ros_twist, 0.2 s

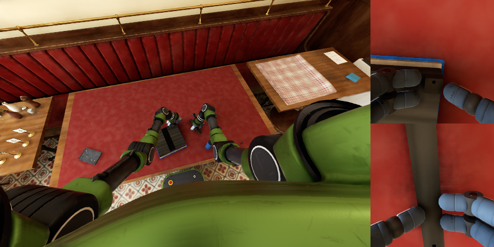R 490 -211 787, 1 0 -100, 34 -94 1, 13, tips 0 -16 129, 12 15 130, -12 15 131. L 566 -35 794, 0 -3 -100, 19 -98 3, 21, tips 0 20 130, 12 -19 131, -12 -19 131. Base. Camera 96 -15 1737, 43 -10 -90, -23 -97 0

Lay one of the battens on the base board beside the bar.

right_twist: {linear: {x: 0.000, y: -0.001, z: 0.008}, angular: {x: 0.00, y: 0.00, z: 0.00}}
right_gripper: {position: 0.000}
right_thumb: {thumb_x: 0.000, thumb_y: 0.000, thumb_z: 0.000}
right_index: {index_x: 0.000, index_y: 0.000, index_z: 0.000}
right_middle: {middle_x: 0.000, middle_y: 0.000, middle_z: 0.000}
left_twist: {linear: {x: 0.002, y: 0.002, z: 0.010}, angular: {x: 0.00, y: 0.00, z: 0.00}}
left_gripper: {position: 0.022}
left_thumb: {thumb_x: 0.000, thumb_y: 0.000, thumb_z: 0.000}
left_index: {index_x: 0.000, index_y: 0.000, index_z: 0.000}
left_middle: {middle_x: 0.000, middle_y: 0.000, middle_z: 0.000}
cmd_vel: {linear: {x: 0.000, y: 0.000}, angular: {z: 0.00}}
